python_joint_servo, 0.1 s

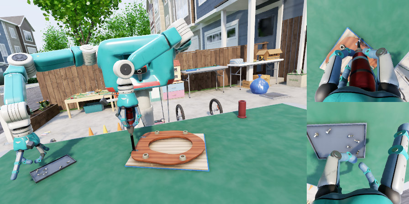R joints 61 72 -93 84 -87 53 -62, 442 -470 43, 0 0 -100, -8 -100 0, 9, tips 0 -11 111, 96 0 108, 0 12 111, -92 0 112. L joints 99 7 -101 66 -72 63 -41, 443 -73 149, 0 -4 -100, -42 -91 4, 28, tips 0 24 122, 17 0 122, 0 -18 123, -24 0 122. Torso joints 486. Base. Camera 1055 -23 382, -96 8 -25, 12 99 -12
right.servo_j([1.070, 1.265, -1.622, 1.470, -1.527, 0.928, -1.079])
right.gripper.move(0.009)
right.move_thumb(0.000, -0.011, 0.111)
right.move_index(0.096, 0.000, 0.108)
right.move_middle(0.000, 0.012, 0.111)
right.move_ring(-0.092, 0.000, 0.112)
left.servo_j([1.726, 0.117, -1.768, 1.153, -1.253, 1.102, -0.720])
left.gripper.move(0.028)
left.move_thumb(0.000, 0.024, 0.122)
left.move_index(0.017, 0.000, 0.122)
left.move_middle(0.000, -0.018, 0.123)
left.move_ring(-0.024, 0.000, 0.122)
torso.move(0.486)
base.move(0.000, 0.000, 0.000)

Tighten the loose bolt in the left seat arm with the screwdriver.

right.servo_j([1.070, 1.265, -1.622, 1.469, -1.526, 0.928, -1.080])
right.gripper.move(0.010)
right.move_ring(-0.095, 0.000, 0.109)
left.servo_j([1.716, 0.112, -1.773, 1.147, -1.256, 1.098, -0.723])
left.gripper.move(0.013)
left.move_thumb(0.001, -0.006, 0.103)
left.move_index(-0.019, 0.003, 0.093)
left.move_middle(0.003, 0.018, 0.096)
left.move_ring(0.016, 0.003, 0.091)
